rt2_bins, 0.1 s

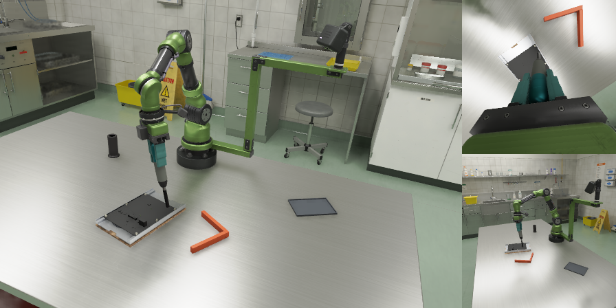R 414 82 211, -2 11 -99, 55 83 9, 31. Camera 1200 601 703, -84 -31 -44, -38 92 7

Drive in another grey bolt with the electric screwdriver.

0 130 132 129 119 126 106 255
